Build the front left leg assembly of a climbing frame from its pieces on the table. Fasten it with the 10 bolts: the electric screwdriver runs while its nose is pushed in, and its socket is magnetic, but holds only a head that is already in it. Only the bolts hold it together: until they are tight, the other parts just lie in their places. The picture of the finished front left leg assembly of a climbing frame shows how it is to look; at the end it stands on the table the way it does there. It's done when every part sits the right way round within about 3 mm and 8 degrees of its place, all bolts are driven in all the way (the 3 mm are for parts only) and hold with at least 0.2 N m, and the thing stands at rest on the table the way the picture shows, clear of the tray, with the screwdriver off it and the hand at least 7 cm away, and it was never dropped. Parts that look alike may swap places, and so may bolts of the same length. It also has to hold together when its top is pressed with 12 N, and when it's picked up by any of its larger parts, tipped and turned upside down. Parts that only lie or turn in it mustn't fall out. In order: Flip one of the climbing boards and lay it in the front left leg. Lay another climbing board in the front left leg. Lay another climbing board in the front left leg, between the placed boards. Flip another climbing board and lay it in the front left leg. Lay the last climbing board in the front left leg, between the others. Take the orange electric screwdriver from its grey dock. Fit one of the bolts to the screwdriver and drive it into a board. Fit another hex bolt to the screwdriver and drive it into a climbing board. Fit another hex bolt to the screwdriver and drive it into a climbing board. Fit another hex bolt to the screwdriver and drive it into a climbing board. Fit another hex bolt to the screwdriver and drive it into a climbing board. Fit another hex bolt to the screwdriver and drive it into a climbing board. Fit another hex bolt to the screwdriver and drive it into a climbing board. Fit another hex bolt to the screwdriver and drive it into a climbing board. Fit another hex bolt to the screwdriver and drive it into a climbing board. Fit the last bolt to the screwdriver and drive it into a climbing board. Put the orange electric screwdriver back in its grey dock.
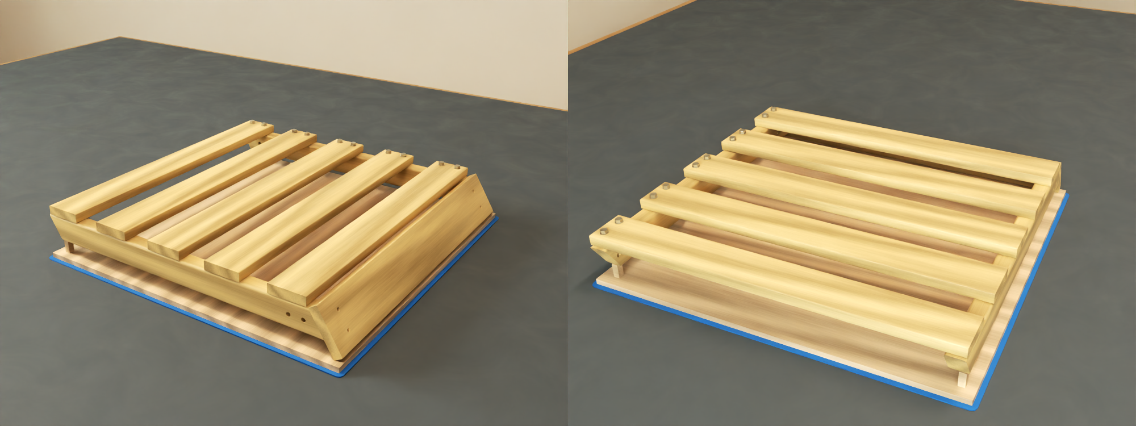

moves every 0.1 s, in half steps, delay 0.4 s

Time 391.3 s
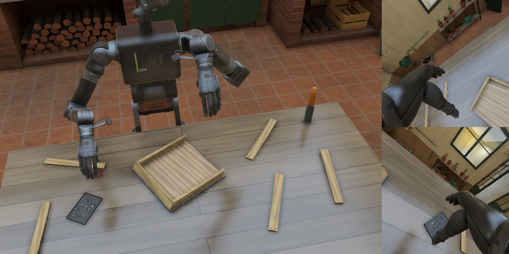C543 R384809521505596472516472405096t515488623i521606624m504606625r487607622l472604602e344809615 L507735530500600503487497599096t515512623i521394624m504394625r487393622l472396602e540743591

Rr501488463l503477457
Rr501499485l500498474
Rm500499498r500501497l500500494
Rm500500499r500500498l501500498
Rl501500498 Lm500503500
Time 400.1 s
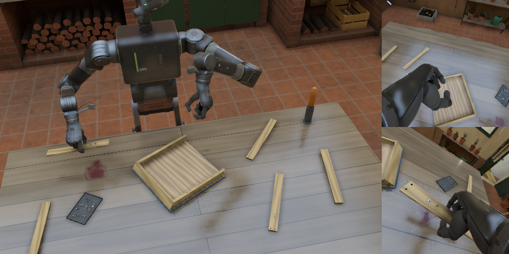C543 R363822564519598501510499400018t517524607i517570607m506545562r490543556l478542551e329800658 L491763546434574491442457569004t517467608i519440604m506457571r490460564l479461557e557758607

R602464496477458449500e551548464 L469570535536482558500i500499500
R604468496474460449500 L469568532538486557500
R603472497472462448500 L471564531538492554500
R603472497467464447500 L474554526531496545500
R603470497466468448500 L481538518521498529500
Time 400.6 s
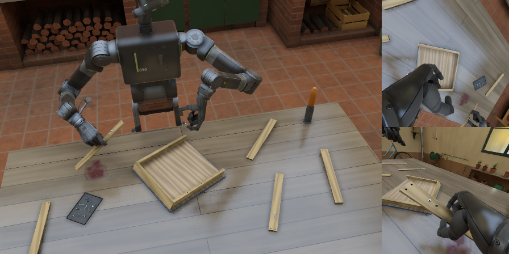C543 R389813562556583507547476415018t517524607i517570607m506545562r490543556l478542551e331804650 L480779555408535486462415536030t516484607i516422608m506457574r490460566l478461559e559777619

R604468499463472448500 L489518509510500515500
R602468500462476449500t500517493 L497506503504500505500
R604466499460480447500e604526463
R603468497459484448500e577512456
R601470498459488448500e562504450
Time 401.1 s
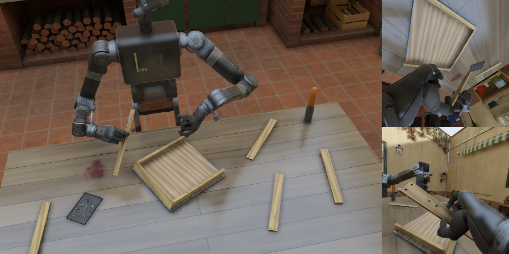C543 R417804561584553513551434445018t517524607i517570607m506545562r490543556l478542551e351818640 L472792562401499483500400506030t516484607i516422607m506457574r490460566l478461560e558791633

R596474498460492450500t501517493e557500447
R573478498467496462500
R547484498477500475500e547498475
R524490501489502486500
R507496502495500494500
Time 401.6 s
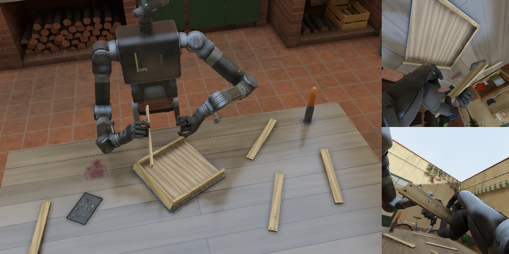C543 R445795561597516517519403482018t517524607i517570607m506545562r490543556l478542551e375824629 L472793563401498483502400505030t516484607i516422607m506457574r490460566l478461560e557792633

R498498501
hold
hold
hold
hold
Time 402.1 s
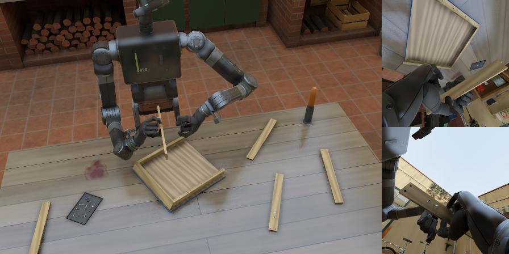C543 R456791561599498517498400500018t517524607i517570607m506545562r490543556l478542551e385824622 L472793563401498483502400505030t516484607i516422607m506457574r490460566l478461560e557792633

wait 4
L494498499
L486496498
L473496496
L460498491
L451500490501500502500
L450498489
L454496491
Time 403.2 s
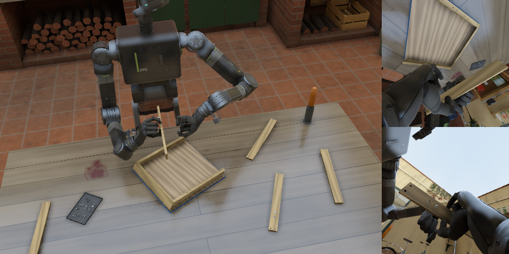C543 R456790561598498517498400500018t517524607i517570607m506545562r490543556l478542551e384824622 L471793563401498483502400505030t516484607i516422607m506457574r490460566l478461560e557792632

L464496493
L472498497
L483498498
L489498499
hold
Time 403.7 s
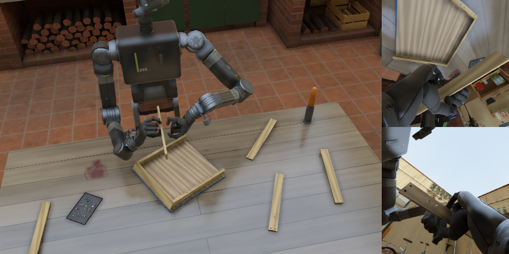C543 R456790561598498517498400500018t517524607i517570607m506545562r490543556l478542551e384824622 L460792560401497483503400504030t516484607i516422607m506457574r490460566l478461560e551794625

hold
hold
Lt501497499i501504500
Lt501491499i501510500
Lt501489499i501512500
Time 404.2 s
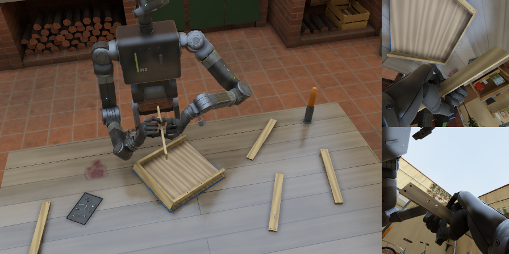C543 R456790561598498517498400500018t517524607i517570607m506545562r490543556l478542551e384824622 L456792559401497483503400504030t516484607i516422607m506457574r490460566l478461560e548795623

Lt501496500i500501500
Lt500499499i500501498m500500499r500499498l501500499
Lt500499499i500501498m500500497r500500497l501500498
Lt500497499i501504499r500500497l500500497
Lt501496499i501505499m500500497r500500497
Lt501495499i501506499l500499498
